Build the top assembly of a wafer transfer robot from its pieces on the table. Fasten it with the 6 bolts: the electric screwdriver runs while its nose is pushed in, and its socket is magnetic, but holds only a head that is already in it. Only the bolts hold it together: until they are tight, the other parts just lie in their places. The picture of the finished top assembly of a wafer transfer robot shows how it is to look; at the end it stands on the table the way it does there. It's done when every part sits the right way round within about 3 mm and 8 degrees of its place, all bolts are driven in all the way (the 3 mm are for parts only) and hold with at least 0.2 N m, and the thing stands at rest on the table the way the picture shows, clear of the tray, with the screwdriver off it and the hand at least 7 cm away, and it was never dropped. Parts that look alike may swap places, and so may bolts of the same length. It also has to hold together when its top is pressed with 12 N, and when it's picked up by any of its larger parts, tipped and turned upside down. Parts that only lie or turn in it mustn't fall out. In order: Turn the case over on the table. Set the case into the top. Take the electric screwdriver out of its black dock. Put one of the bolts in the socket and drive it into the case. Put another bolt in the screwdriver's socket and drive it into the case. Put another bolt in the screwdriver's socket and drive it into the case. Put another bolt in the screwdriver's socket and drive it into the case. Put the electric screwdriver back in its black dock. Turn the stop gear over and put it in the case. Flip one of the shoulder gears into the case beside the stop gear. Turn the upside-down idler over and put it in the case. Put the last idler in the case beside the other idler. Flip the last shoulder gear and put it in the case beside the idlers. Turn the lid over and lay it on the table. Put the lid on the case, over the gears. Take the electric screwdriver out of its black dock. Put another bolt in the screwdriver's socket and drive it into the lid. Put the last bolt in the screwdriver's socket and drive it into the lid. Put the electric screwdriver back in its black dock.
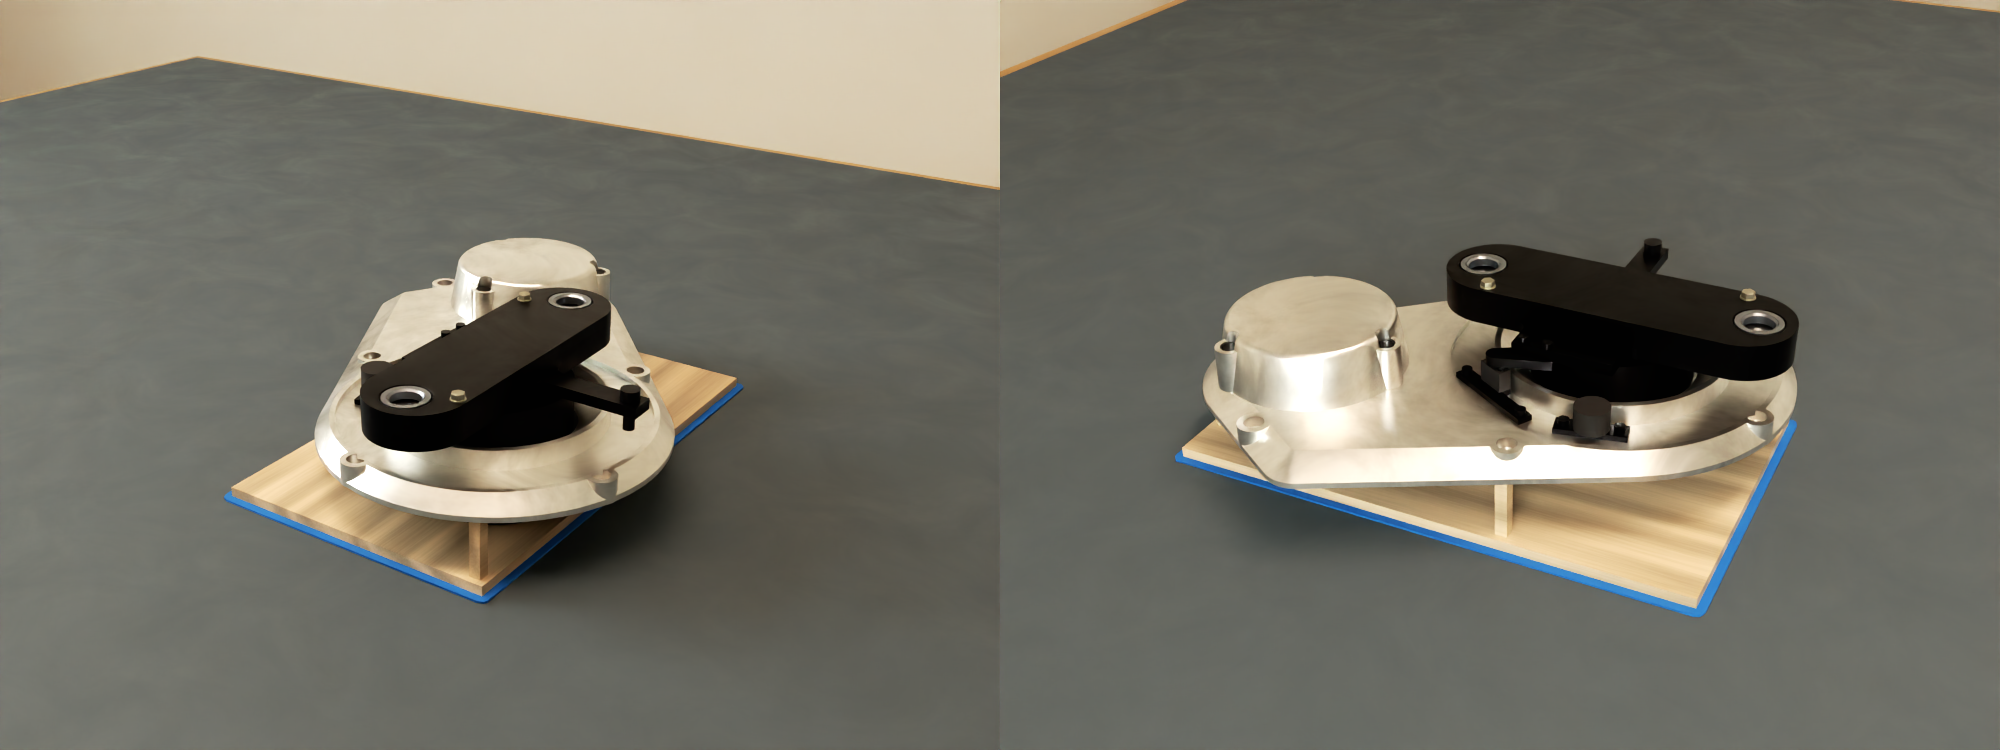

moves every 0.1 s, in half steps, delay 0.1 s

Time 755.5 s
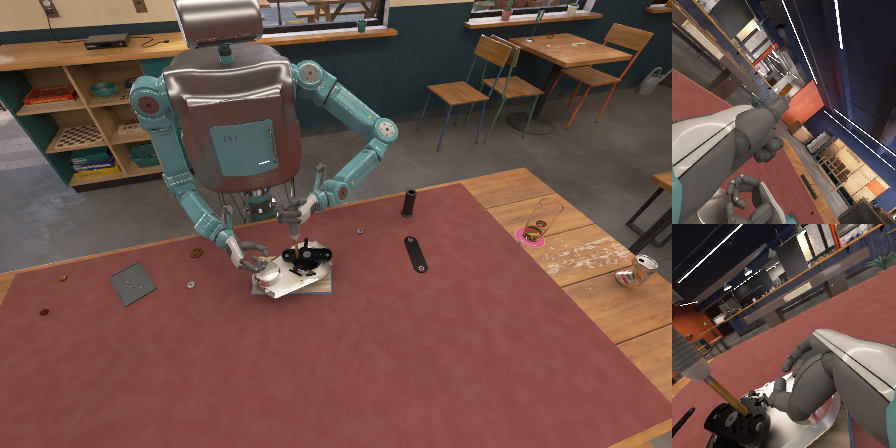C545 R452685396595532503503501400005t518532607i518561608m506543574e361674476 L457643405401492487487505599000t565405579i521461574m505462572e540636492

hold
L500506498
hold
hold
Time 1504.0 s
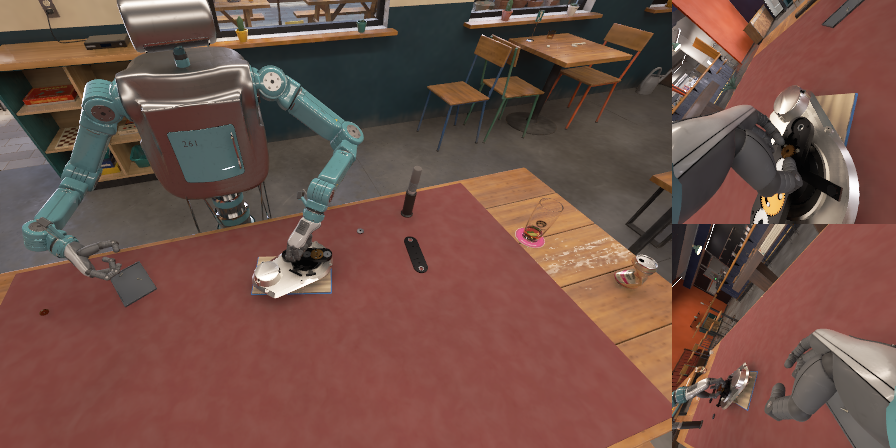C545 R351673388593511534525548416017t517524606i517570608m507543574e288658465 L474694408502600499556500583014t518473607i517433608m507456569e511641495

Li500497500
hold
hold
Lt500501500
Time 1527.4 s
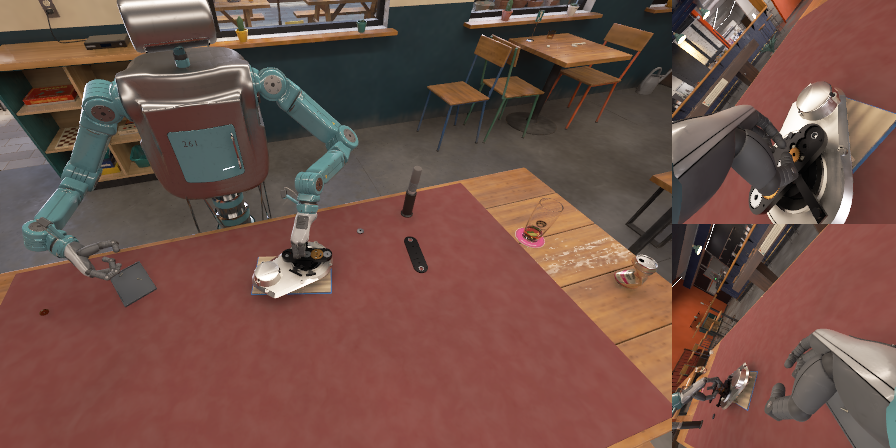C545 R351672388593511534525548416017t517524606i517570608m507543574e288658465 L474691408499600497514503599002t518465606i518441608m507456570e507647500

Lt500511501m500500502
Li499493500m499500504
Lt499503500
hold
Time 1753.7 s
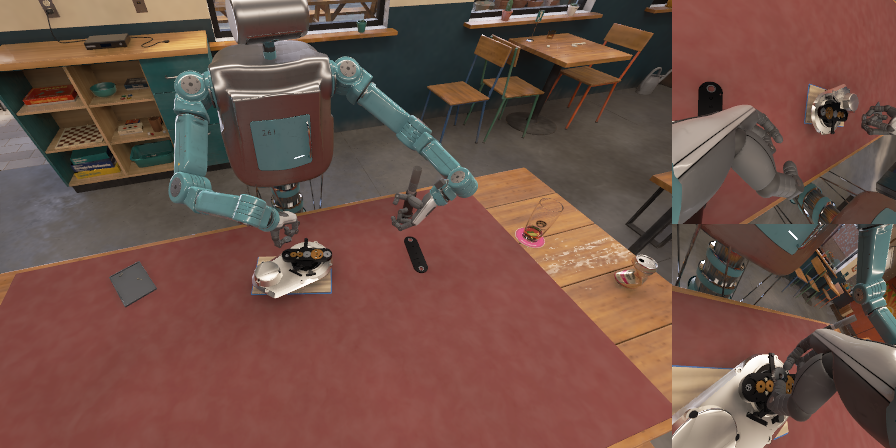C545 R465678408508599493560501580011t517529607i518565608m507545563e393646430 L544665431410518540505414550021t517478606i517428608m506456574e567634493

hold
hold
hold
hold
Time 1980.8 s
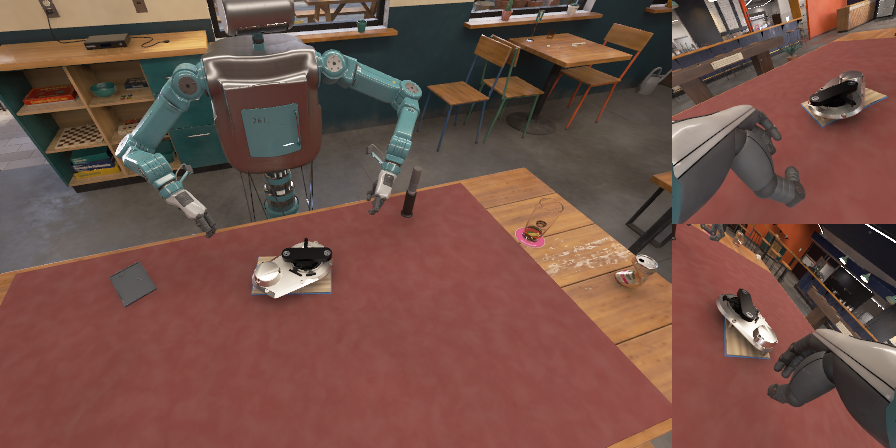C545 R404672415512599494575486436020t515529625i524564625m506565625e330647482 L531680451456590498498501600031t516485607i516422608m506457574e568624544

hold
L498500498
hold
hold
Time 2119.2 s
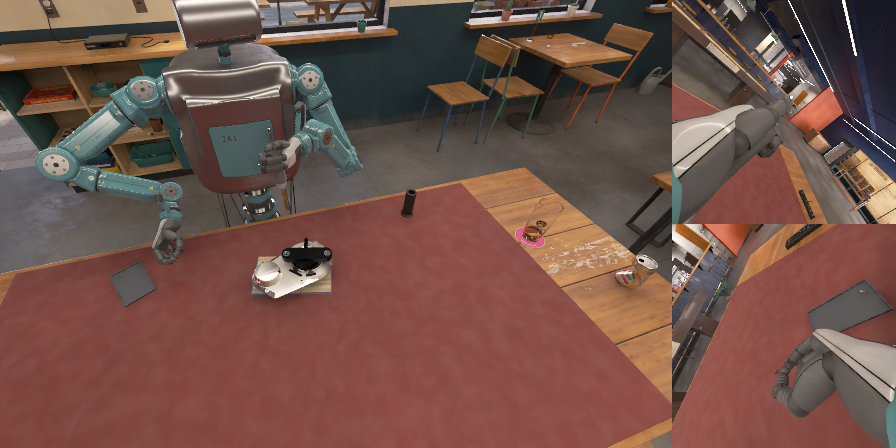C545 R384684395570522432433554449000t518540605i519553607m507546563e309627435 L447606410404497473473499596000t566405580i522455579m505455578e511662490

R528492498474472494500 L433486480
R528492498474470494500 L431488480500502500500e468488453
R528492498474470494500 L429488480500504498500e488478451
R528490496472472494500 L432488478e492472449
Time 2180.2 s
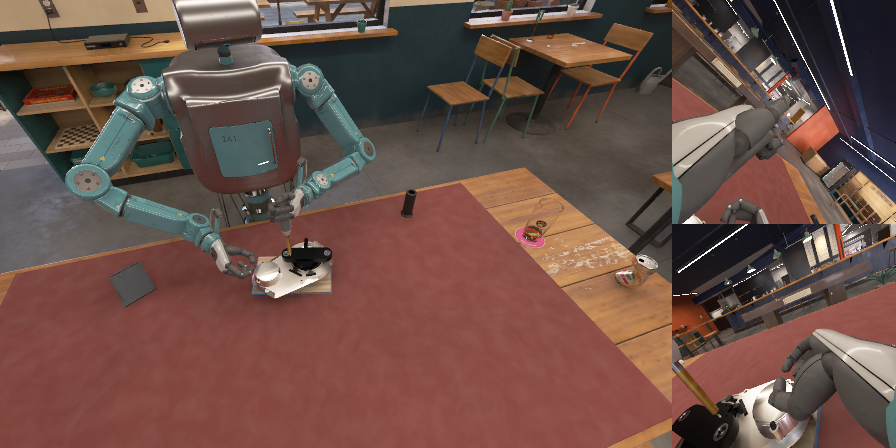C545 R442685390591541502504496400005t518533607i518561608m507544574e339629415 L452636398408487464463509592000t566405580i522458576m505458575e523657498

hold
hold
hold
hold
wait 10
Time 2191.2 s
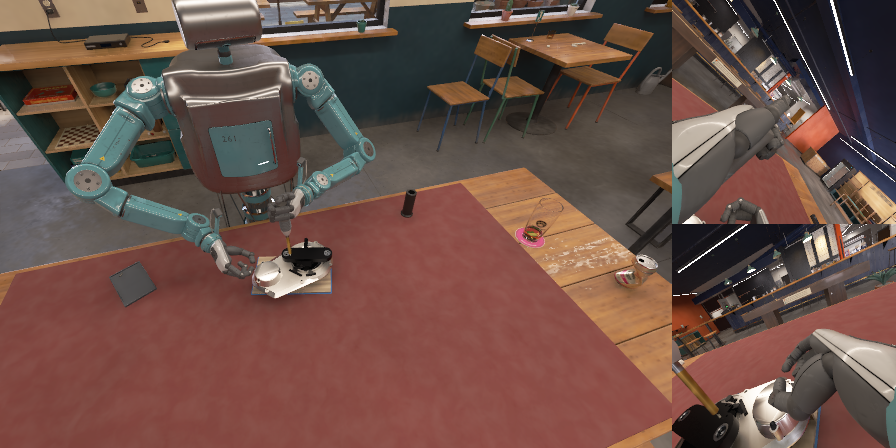C545 R442685390591541502504496400005t518533607i518561608m507544574e339629415 L452636398408487464463509592000t566405580i522458576m505458575e523657498

hold
hold
hold
hold
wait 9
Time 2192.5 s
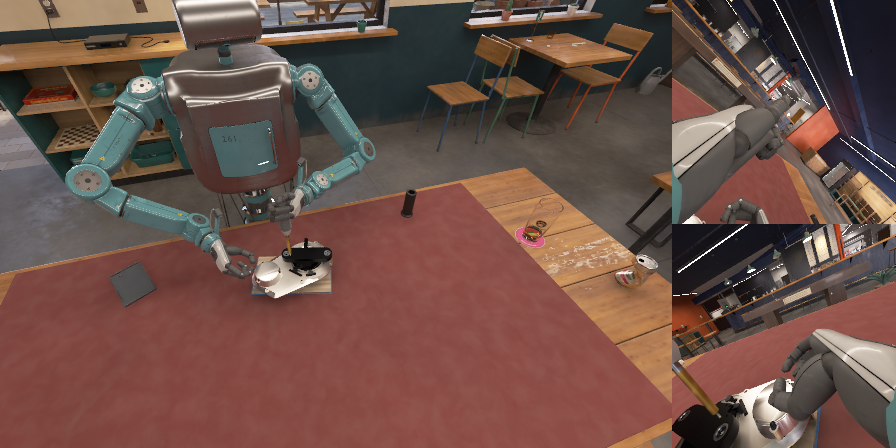C545 R442685390591541502504496400005t518533607i518561608m507544574e339629415 L452636398408487464463509592000t566405580i522458576m505458575e523657498

hold
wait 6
L498502498
L495506492
L495506492
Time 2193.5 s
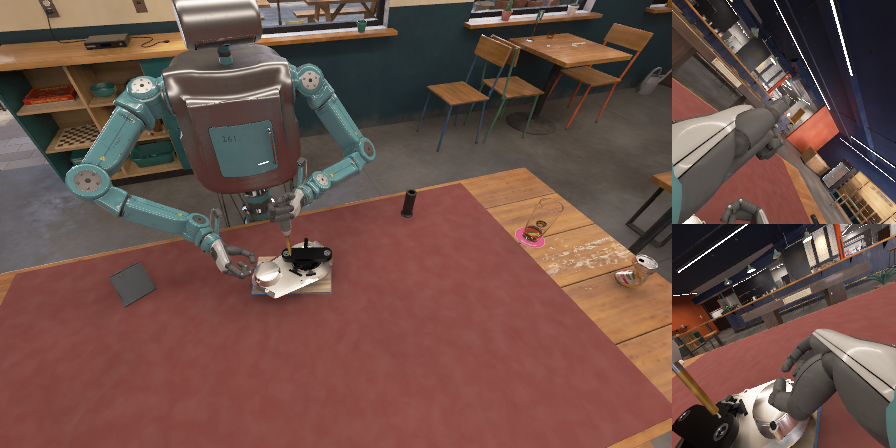C545 R442685390591541502504496400005t518533607i518561608m507544574e339629415 L452636398408487464463509592000t566405580i522458576m505458575e523657498

L496502496
hold
L500500500
hold
hold
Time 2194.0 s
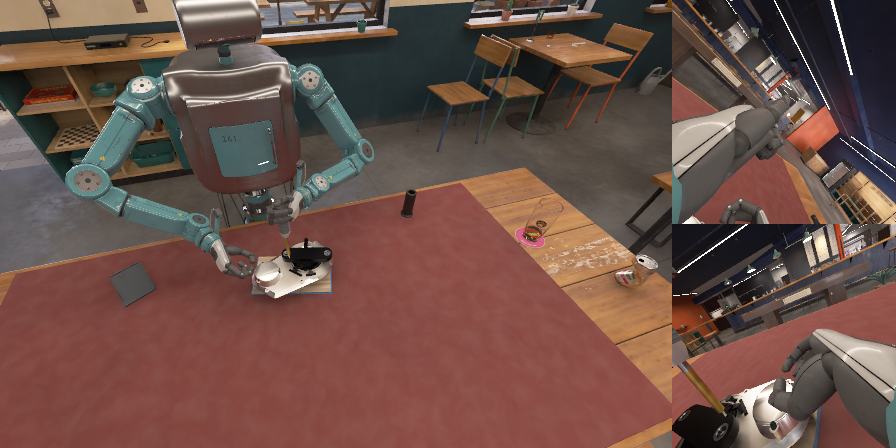C545 R442685390591541502504496400005t518533607i518561608m507544574e339629415 L451637397408487464463509592000t566405580i522458576m505458575e522658497

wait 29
L500498498
hold
hold
hold
L500498500
hold
hold
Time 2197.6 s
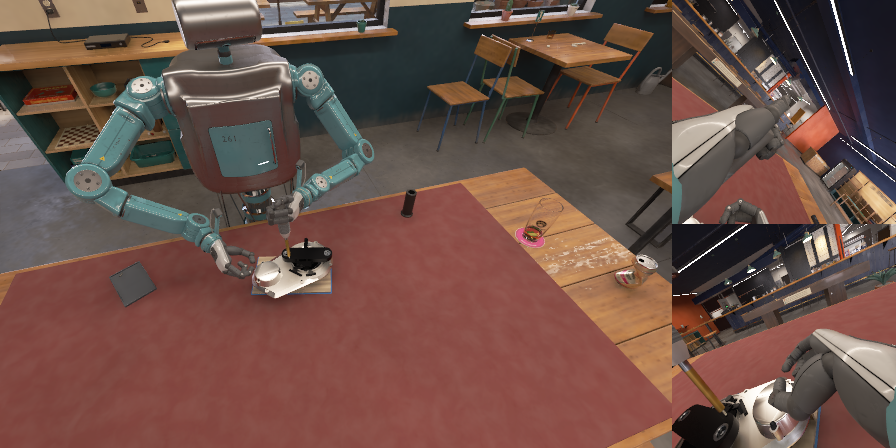C545 R442685390591541502504496400005t518533607i518561608m507544574e339629415 L451637397408487464463509592000t566405580i522458576m505458575e522658497

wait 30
L500500500
L500502500
hold
hold
L498500500
L498502500
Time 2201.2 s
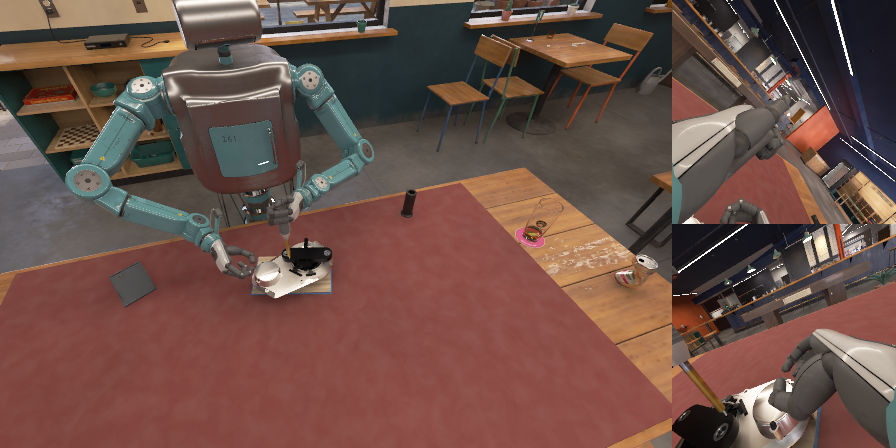C545 R442685390591541502504496400005t518533607i518561608m507544574e339629415 L451637396408487464463509592000t566405580i522458576m505458575e522658497

hold
L500502500
hold
L502502500
L502500502
hold
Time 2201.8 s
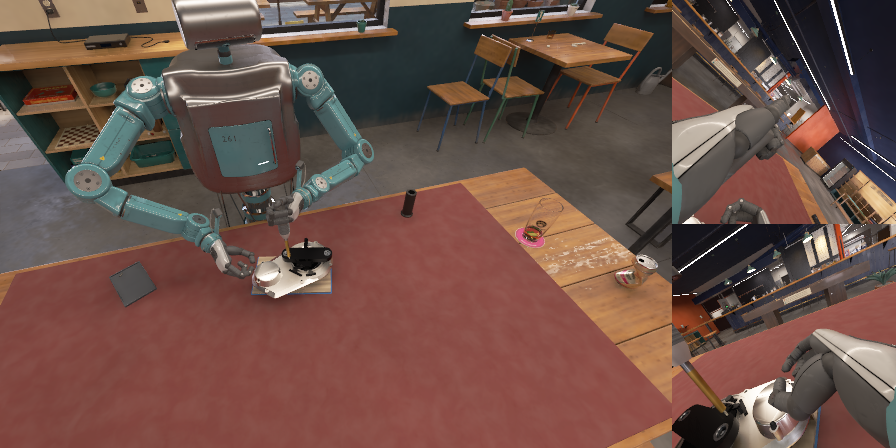C545 R442685390591541502504496400005t518533607i518561608m507544574e339629415 L451638396407488464463509592000t566405580i522458576m505458575e522658497

hold
hold
L498500500
hold
L498500498
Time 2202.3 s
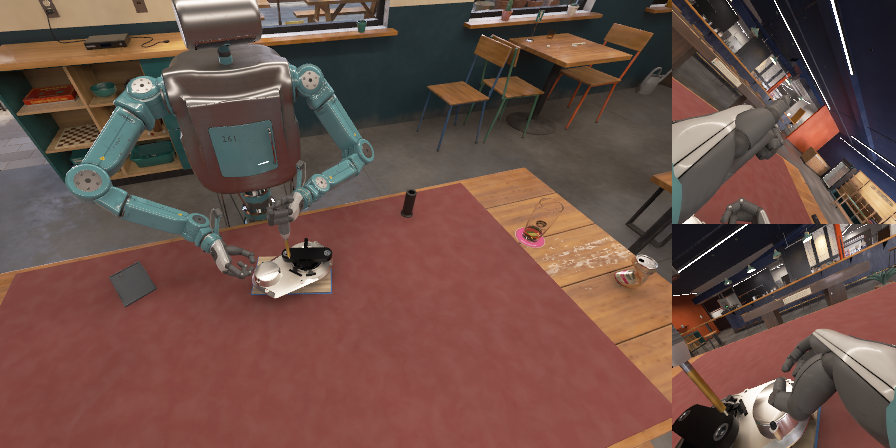C545 R442685390591541502504496400005t518533607i518561608m507544574e339629415 L451638397407488464463509592000t566405580i522458576m505458575e522658497

L500498498
L502498498
L502500500
L500500502
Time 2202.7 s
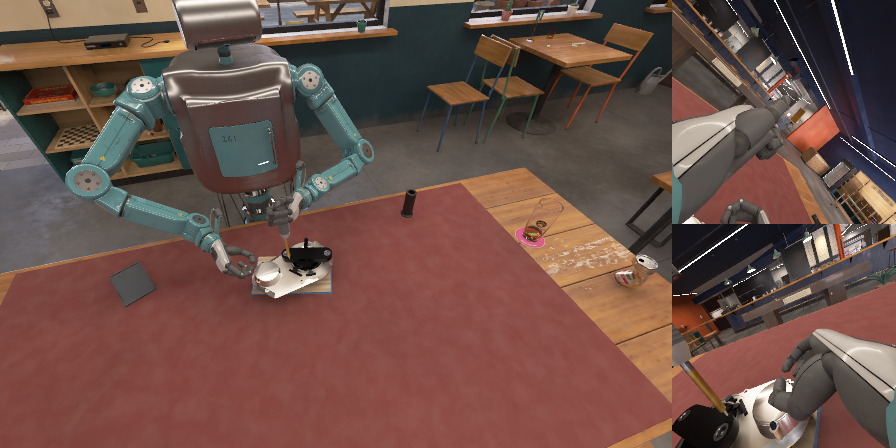C545 R442685390591541502504496400005t518533607i518561608m507544574e339629415 L451638396407488464463509592000t566405580i522458576m505458575e522658497

hold
hold
hold
hold
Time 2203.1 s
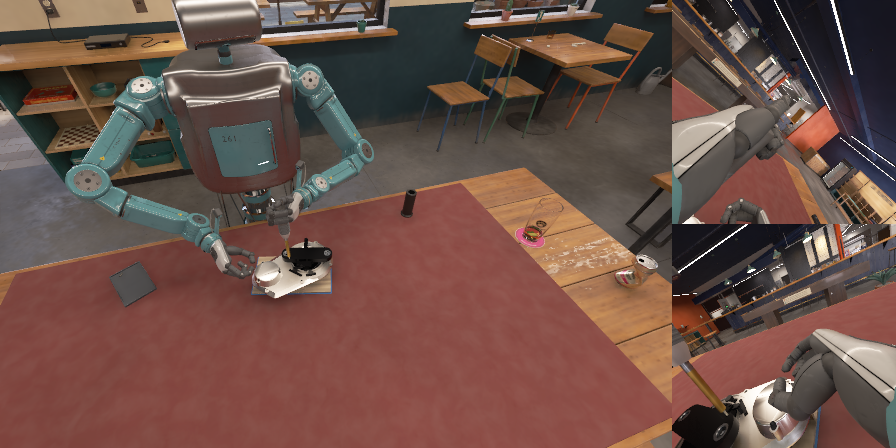C545 R442685390591541502504496400005t518533607i518561608m507544574e339629415 L451638397407488464463509592000t566405580i522458576m505458575e522658497

Le487510507
hold
hold
hold
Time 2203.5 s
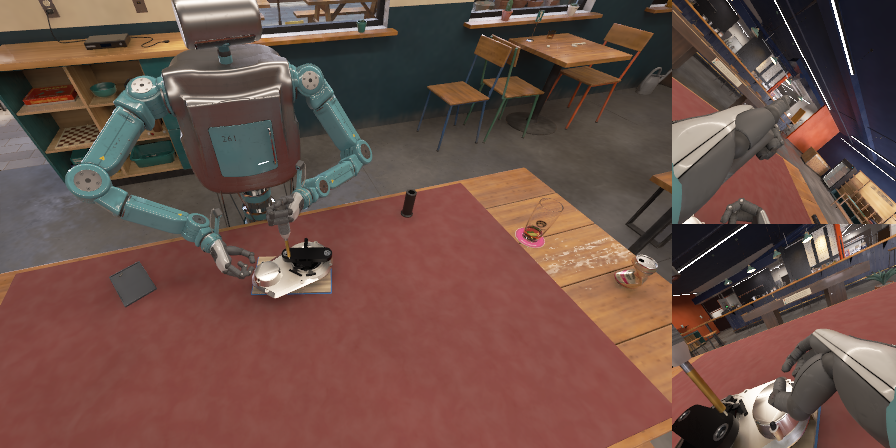C545 R442685390591541502504496400005t518533607i518561608m507544574e339629415 L451638397407488464463509592000t566405580i522458576m505458575e521659498

hold
hold
hold
hold
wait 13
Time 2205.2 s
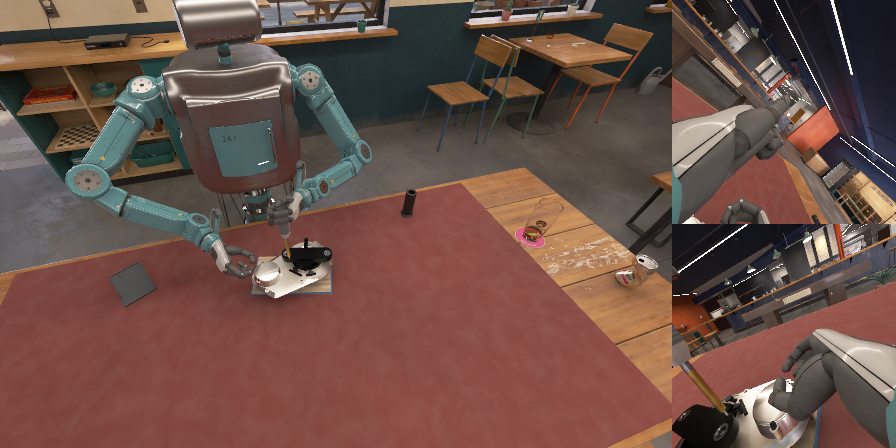C545 R442685390591541502504496400005t518533607i518561608m507544574e339629415 L451638396408488464463509592000t566405580i522458576m505458575e520659498

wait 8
L500498500
L500496500
L500492500
hold
hold
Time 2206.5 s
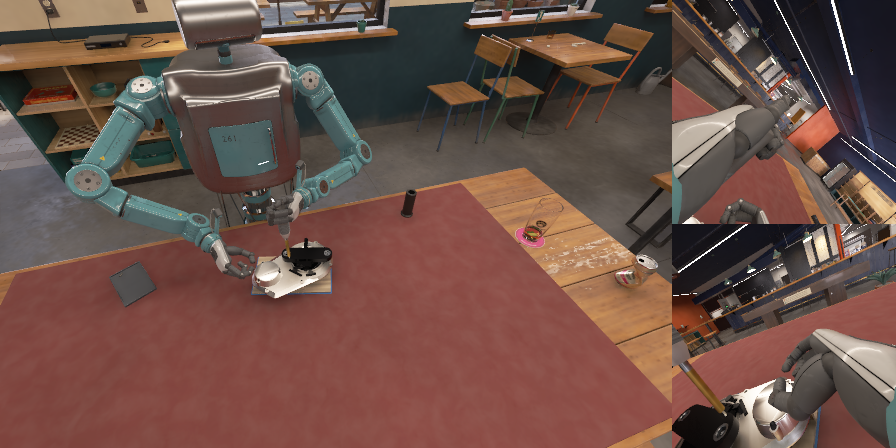C545 R442685390591541502504496400005t518533607i518561608m507544574e339629415 L451637396408487464463509592000t566405580i522458576m505458575e520659498

hold
L500498500
hold
hold
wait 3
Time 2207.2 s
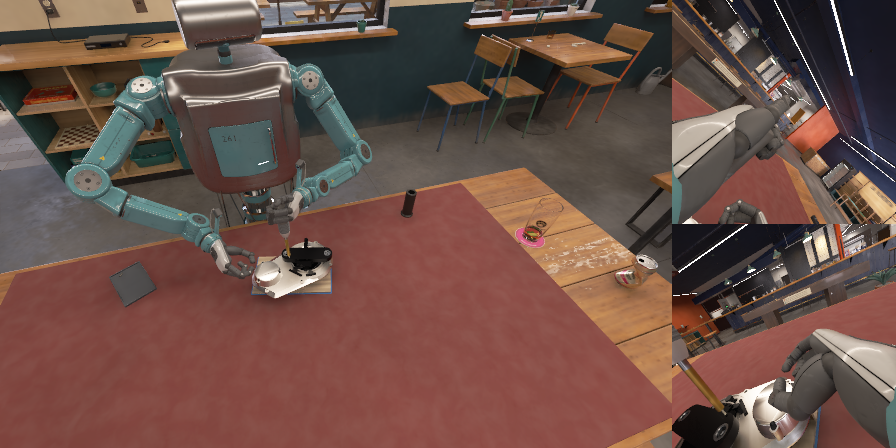C545 R442685390591541502504496400005t518533607i518561608m507544574e339629415 L451637396408487464463509592000t566405580i522458576m505458575e520659498

hold
hold
hold
hold
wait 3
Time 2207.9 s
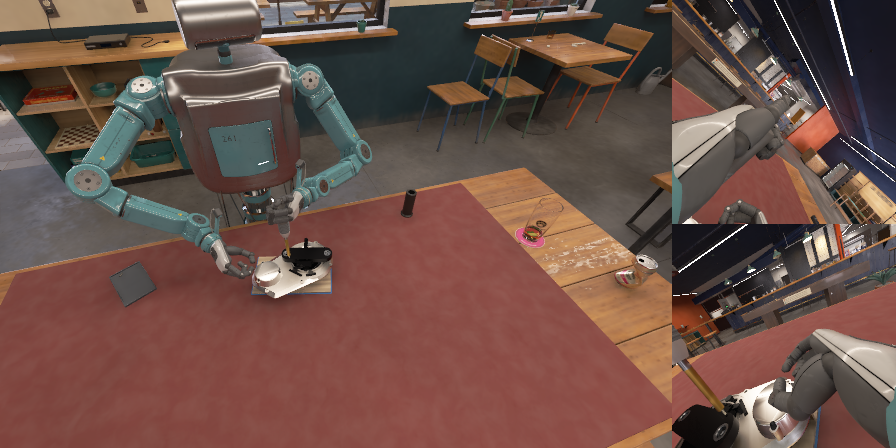C545 R442685390591541502504496400005t518533607i518561608m507544574e339629415 L451637396408487464463509592000t566405580i522458576m505458575e520659498

hold
hold
hold
hold
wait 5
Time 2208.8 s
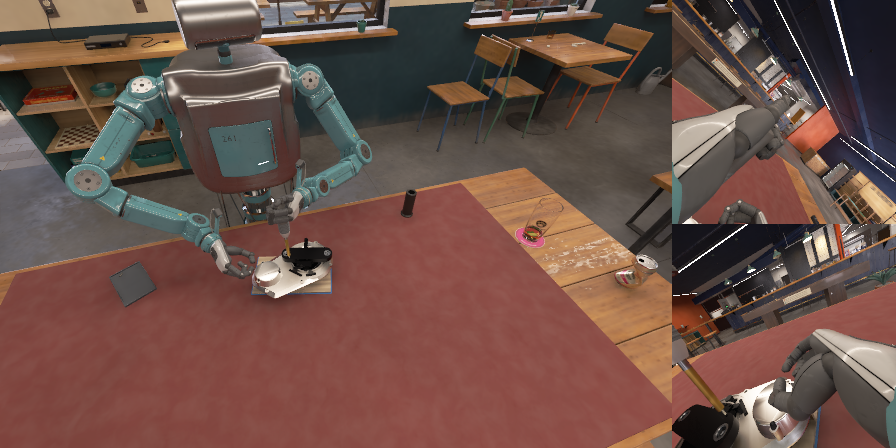C545 R442685390591541502504496400005t518533607i518561608m507544574e339629415 L451637396408487464463509592000t566405580i522458576m505458575e520659498

hold
hold
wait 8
L500500500
L500502500
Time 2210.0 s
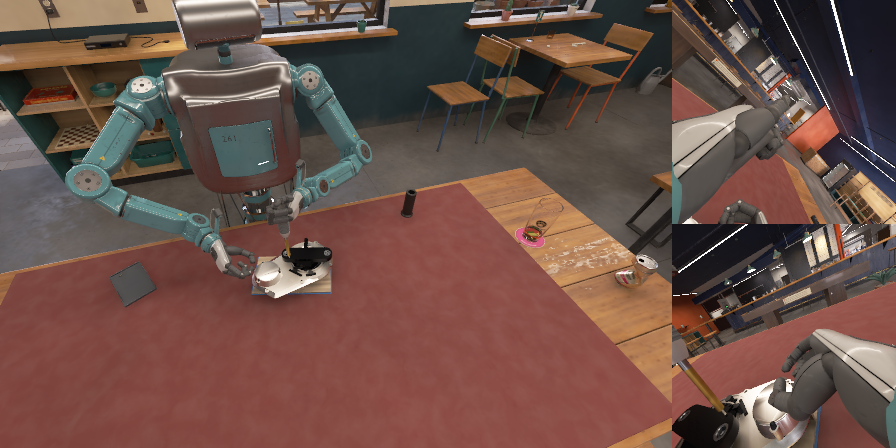C545 R442685390591541502504496400005t518533607i518561608m507544574e339629415 L451637396408487464463509592000t566405580i522458576m505458575e520659498

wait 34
L500500500
hold
L500502500
hold
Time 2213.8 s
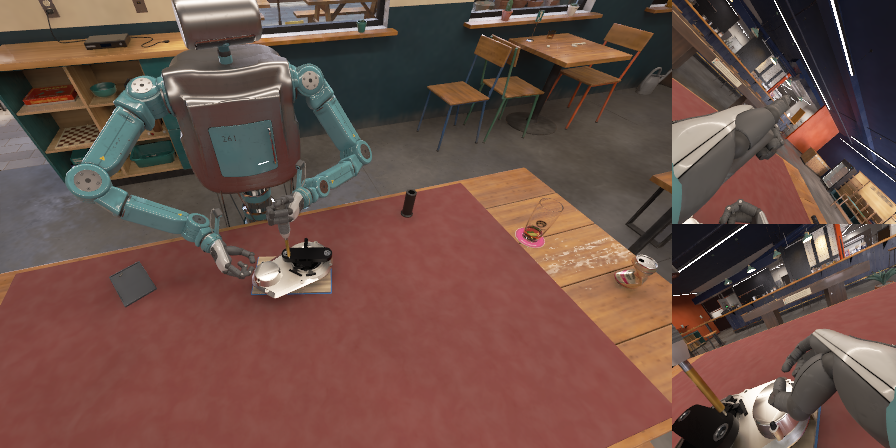C545 R442685390591541502504496400005t518533607i518561608m507544574e339629415 L451637396408487464463509592000t566405580i522458576m505458575e520659498

hold
L500500502
hold
L500502500
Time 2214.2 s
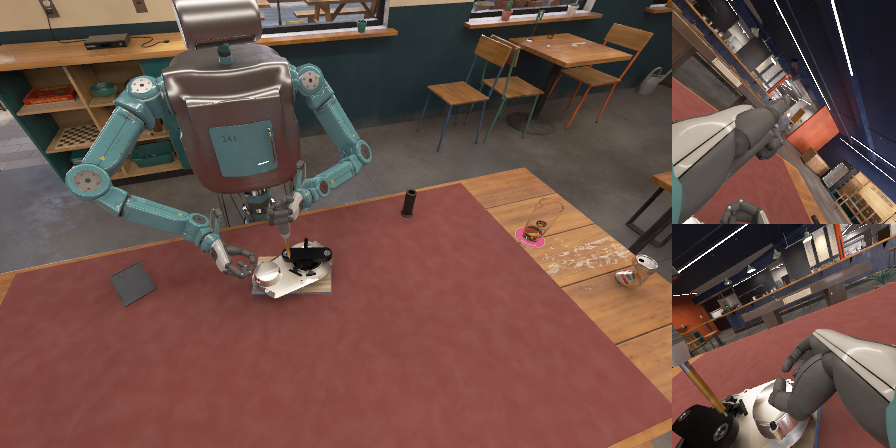C545 R442685390591541502504496400005t518533607i518561608m507544574e339629415 L451638397408487464463509592000t566405580i522458576m505458575e520659498

hold
hold
L500500500
L500502500
hold
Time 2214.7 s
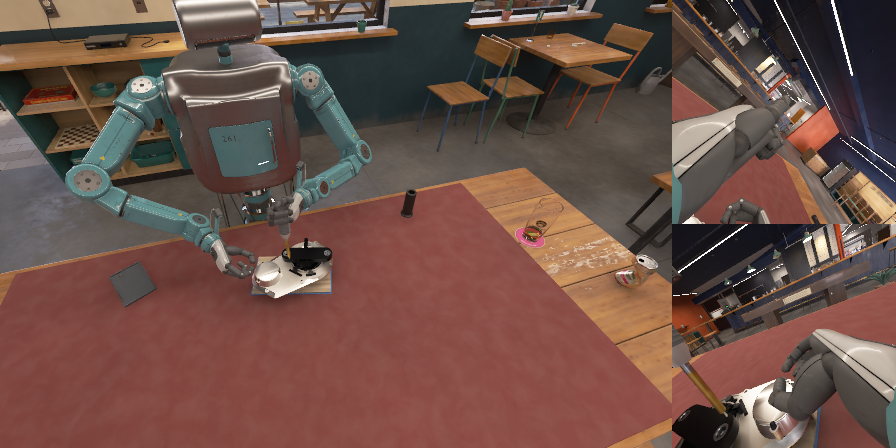C545 R442685390591541502504496400005t518533607i518561608m507544574e339629415 L451638396408487464463509592000t566405580i522458576m505458575e520659498

L500502502
hold
L500500502
L498500500
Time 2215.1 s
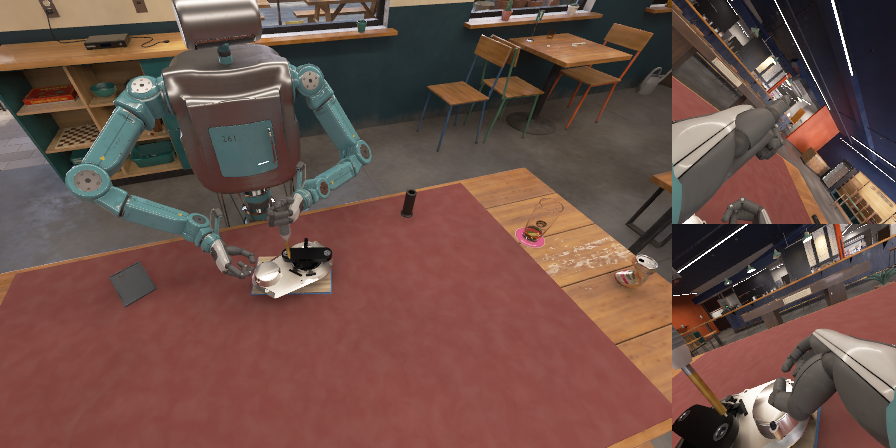C545 R442685390591541502504496400005t518533607i518561608m507544574e339629415 L451639397408487464463509592000t566405580i522458576m505458575e520660498

L498502498
hold
L500502498
L502502500
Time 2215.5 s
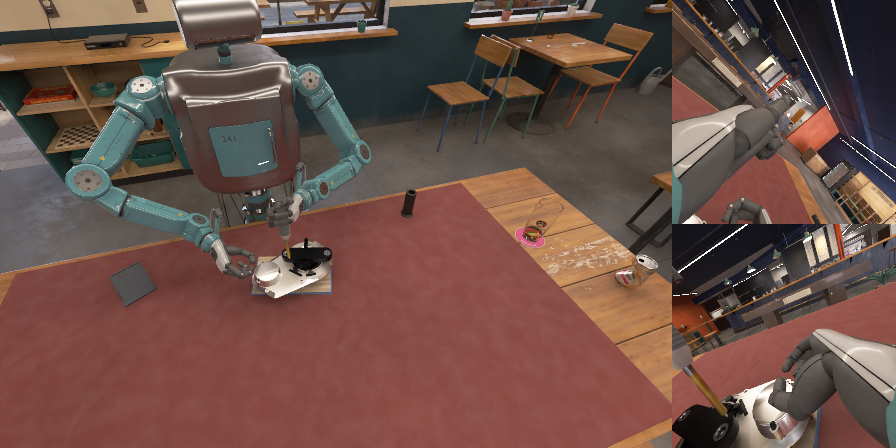C545 R442685390591541502504496400005t518533607i518561608m507544574e339629415 L451639396408487464463509592000t566405580i522458576m505458575e520660498

hold
hold
hold
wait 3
Le492506503
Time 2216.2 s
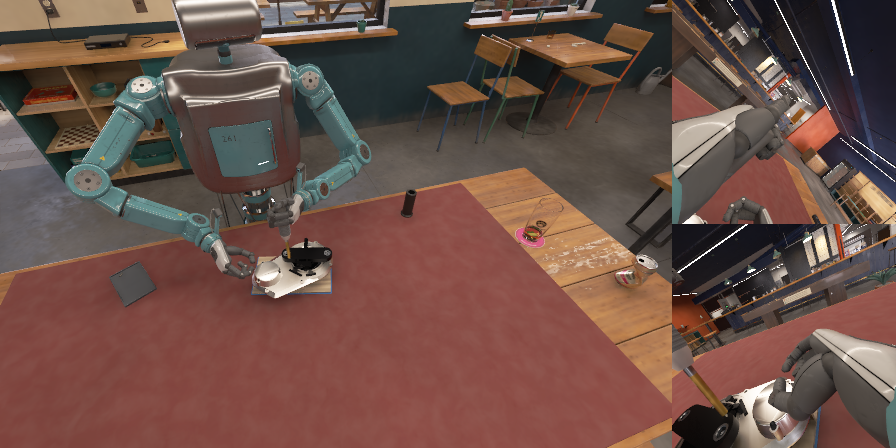C545 R442685390591541502504496400005t518533607i518561608m507544574e339629415 L451639396408487464463509592000t566405580i522458576m505458575e520660498

hold
hold
hold
hold
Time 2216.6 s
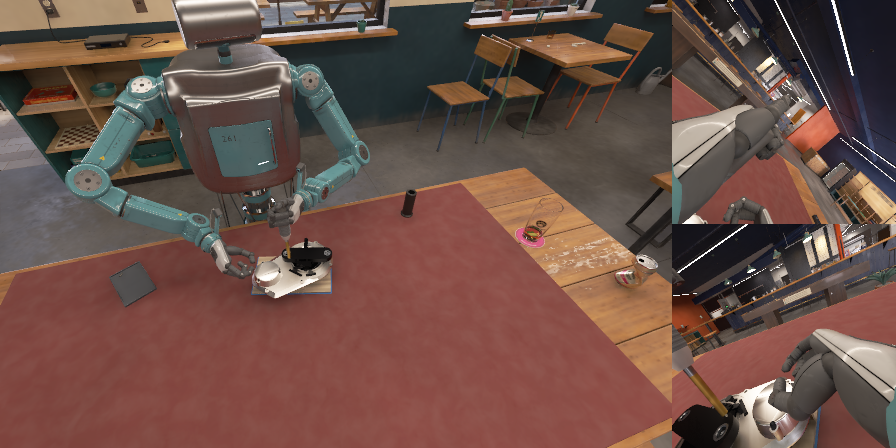C545 R442685390591541502504496400005t518533607i518561608m507544574e339629415 L451639396408487464463509592000t566405580i522458576m505458575e519661499

L500502502
L500506502
L500510500
L500512498
hold
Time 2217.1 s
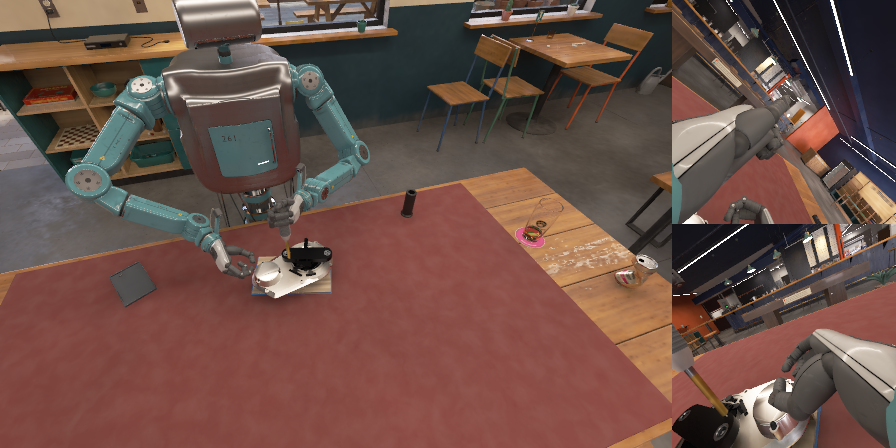C545 R442685390591541502504496400005t518533607i518561608m507544574e339629415 L451640397408487464463510592000t566405580i522458576m505458575e519661499

L500508500
hold
hold
hold
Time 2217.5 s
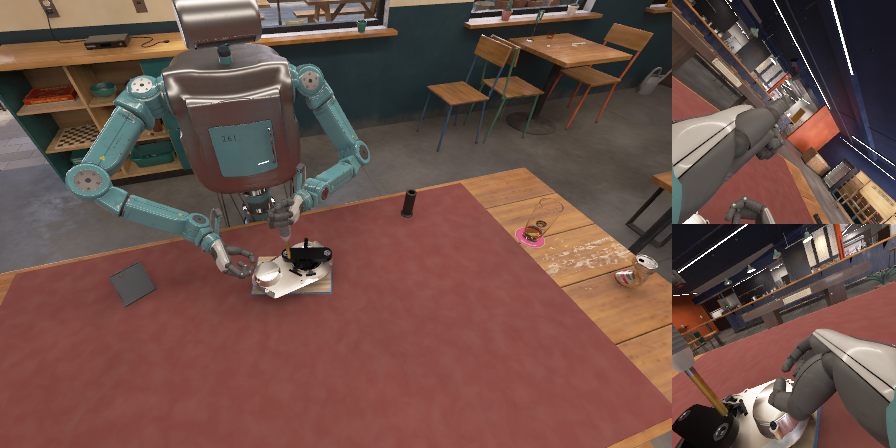C545 R442685390591541502504496400005t518533607i518561608m507544574e339629415 L451640396407488464463510592000t566405579i522458576m505458575e519660499

hold
hold
hold
hold
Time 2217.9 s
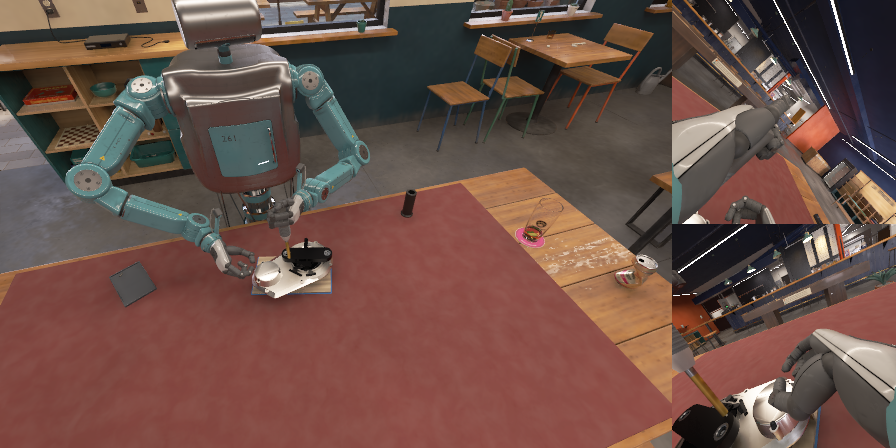C545 R442685390591541502504496400005t518533607i518561608m507544574e339629415 L451640396407488464463510592000t566405579i522458576m505458575e519660499

hold
L500508500
hold
hold
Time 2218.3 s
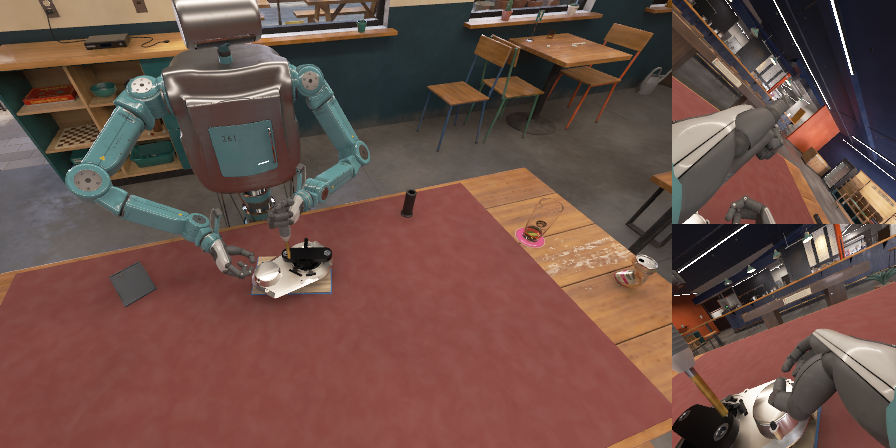C545 R442685390591541502504496400005t518533607i518561608m507544574e339629415 L451640397408488464463510592000t566405580i522458576m505458575e519661499

hold
hold
L500508500
hold
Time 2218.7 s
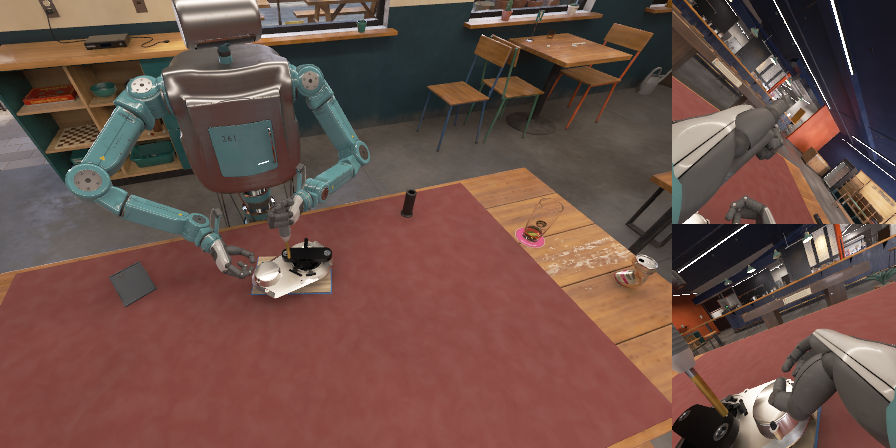C545 R442685390591541502504496400005t518533607i518561608m507544574e339629415 L451640397408488464463510592000t566405580i522458576m505458575e519661499

hold
hold
L502508498
hold
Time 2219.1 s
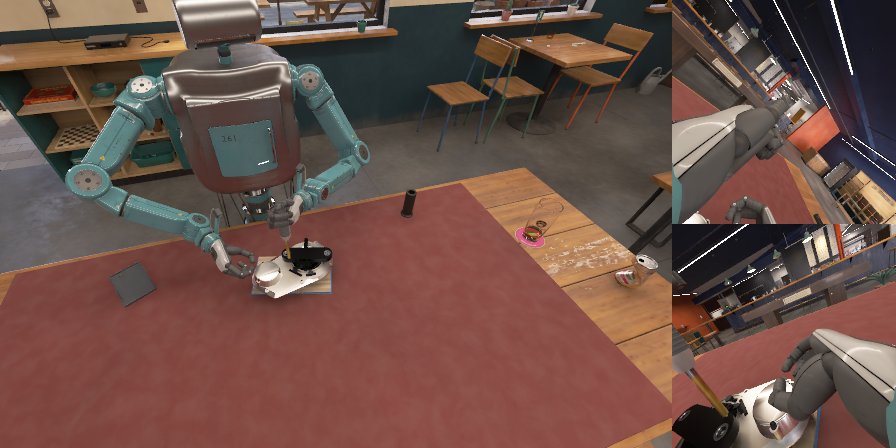C545 R442685390591541502504496400005t518533607i518561608m507544574e339629415 L451640397408488464463510592000t566405580i522458576m505458575e519661499

L500508500
hold
hold
hold
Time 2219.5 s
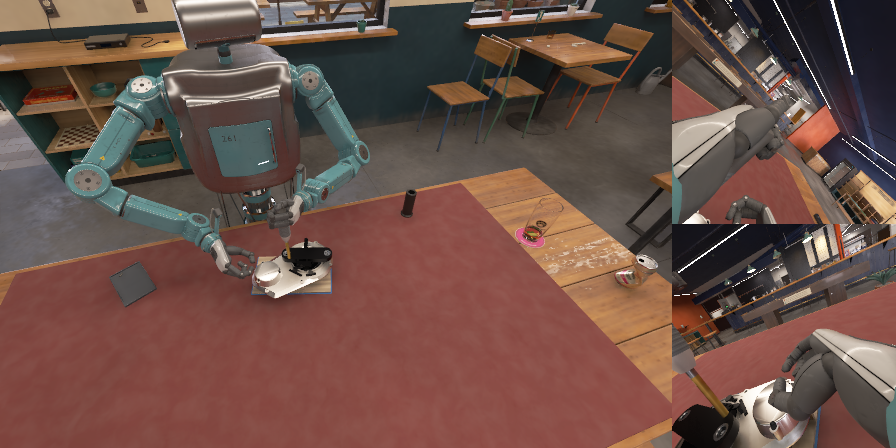C545 R442685390591541502504496400005t518533607i518561608m507544574e339629415 L451641397408488464463510592000t566405580i522458576m505458575e519661499

L502508500
hold
hold
L500508498
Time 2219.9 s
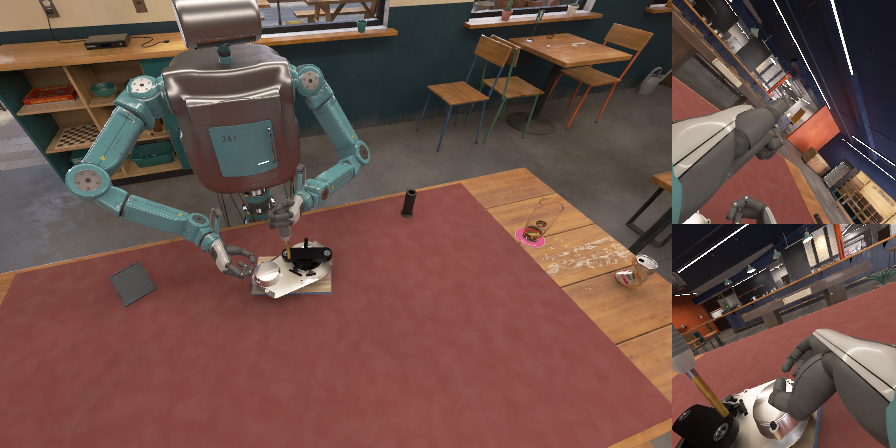C545 R442685390591541502504496400005t518533607i518561608m507544574e339629415 L451641397407488464463510592000t566405580i522458576m505458575e519661499

hold
L500508500
hold
hold
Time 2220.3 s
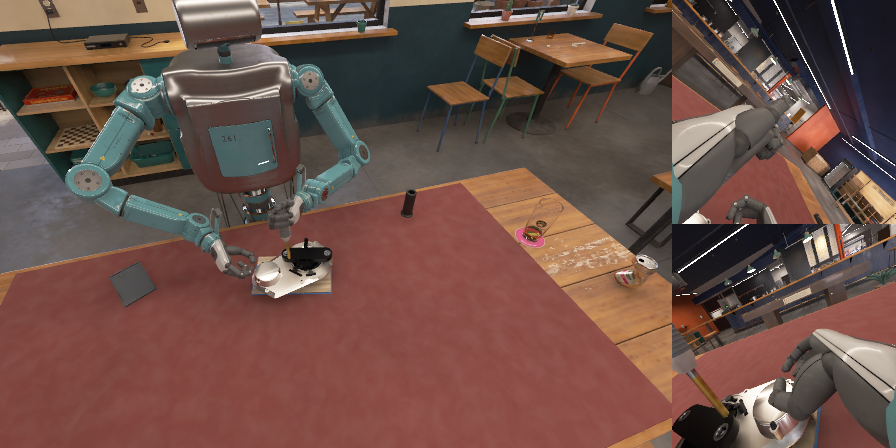C545 R442685390591541502504496400005t518533607i518561608m507544574e339629415 L451641396407488464463510592000t566405580i522458576m505458575e519661499

hold
hold
hold
L500508500
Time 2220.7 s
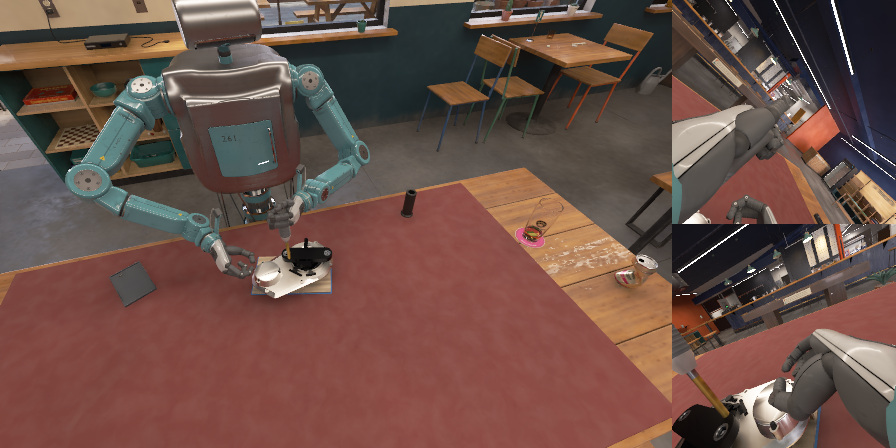C545 R442685390591541502504496400005t518533607i518561608m507544574e339629415 L451641396407488464463510592000t566405580i522458576m505458575e519661499

hold
hold
hold
L502508500
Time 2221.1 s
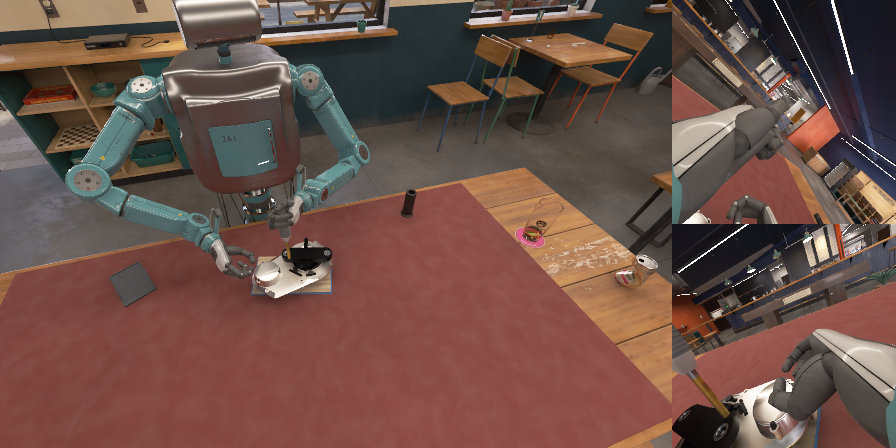C545 R442685390591541502504496400005t518533607i518561608m507544574e339629415 L451641397407488464463510592000t566405580i522458576m505458575e519661499

hold
hold
hold
L498508500
